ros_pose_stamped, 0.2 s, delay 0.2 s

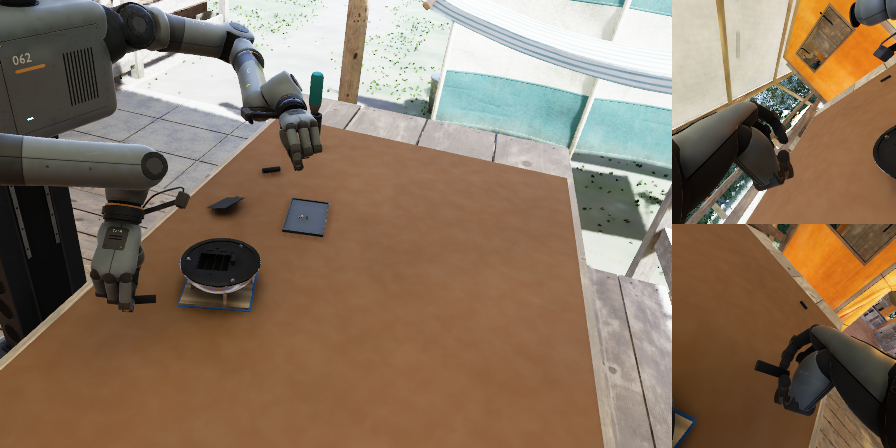R 485 -198 834, 0 -5 -100, 49 -87 5, 2, tips 17 32 107, 25 56 109, 6 45 63, -14 42 56. L 598 148 984, 53 -39 -75, -51 56 -65, 1, tips 17 -34 108, 25 -59 109, 6 -44 75, -13 -40 67. Base. Camera 1069 -657 1478, -36 76 -55, 87 49 10
right_pose: {position: {x: 0.4846, y: -0.1985, z: 0.8337}, orientation: {x: 0.967, y: 0.253, z: -0.004, w: 0.025}}
right_gripper: {position: 0.0016}
right_thumb: {thumb_x: 0.0168, thumb_y: 0.0324, thumb_z: 0.1072}
right_index: {index_x: 0.0248, index_y: 0.0560, index_z: 0.1086}
right_middle: {middle_x: 0.0056, middle_y: 0.0450, middle_z: 0.0633}
right_ring: {ring_x: -0.0135, ring_y: 0.0425, ring_z: 0.0563}
left_pose: {position: {x: 0.5982, y: 0.1481, z: 0.9839}, orientation: {x: -0.359, y: 0.865, z: -0.299, w: 0.183}}
left_gripper: {position: 0.0012}
left_thumb: {thumb_x: 0.0171, thumb_y: -0.0338, thumb_z: 0.1076}
left_index: {index_x: 0.0251, index_y: -0.0592, index_z: 0.1086}
left_middle: {middle_x: 0.0056, middle_y: -0.0438, middle_z: 0.0746}
left_ring: {ring_x: -0.0131, ring_y: -0.0400, ring_z: 0.0667}
base: {forward: 0.0000, left: 0.0000, turn_left: 0.000}

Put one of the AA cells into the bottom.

right_pose: {position: {x: 0.4941, y: -0.1690, z: 0.8533}, orientation: {x: 0.919, y: 0.391, z: -0.011, w: 0.049}}
right_gripper: {position: 0.0000}
right_thumb: {thumb_x: 0.0176, thumb_y: 0.0367, thumb_z: 0.1055}
right_index: {index_x: 0.0238, index_y: 0.0514, index_z: 0.1059}
right_middle: {middle_x: 0.0056, middle_y: 0.0447, middle_z: 0.0639}
right_ring: {ring_x: -0.0134, ring_y: 0.0423, ring_z: 0.0565}
left_pose: {position: {x: 0.5980, y: 0.1481, z: 0.9842}, orientation: {x: -0.359, y: 0.865, z: -0.299, w: 0.183}}
left_gripper: {position: 0.0010}
left_thumb: {thumb_x: 0.0172, thumb_y: -0.0340, thumb_z: 0.1080}
left_index: {index_x: 0.0248, index_y: -0.0593, index_z: 0.1086}
left_middle: {middle_x: 0.0056, middle_y: -0.0439, middle_z: 0.0747}
left_ring: {ring_x: -0.0132, ring_y: -0.0399, ring_z: 0.0668}
base: {forward: 0.0000, left: 0.0000, turn_left: -0.001}
